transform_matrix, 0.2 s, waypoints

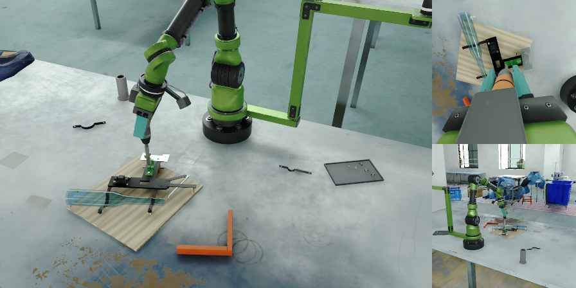R 344 -100 195, 8 -30 -95, -96 -27 0, 35. Camera 1054 430 787, -73 -33 -60, -41 91 0
matrix: 0.256 -0.964 0.078 0.344 -0.917 -0.267 -0.297 -0.100 0.307 0.005 -0.952 0.195; gripper: 0.035

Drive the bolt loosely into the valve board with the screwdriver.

matrix: 0.249 -0.966 0.074 0.346 -0.919 -0.259 -0.298 -0.101 0.307 0.006 -0.952 0.188; gripper: 0.025
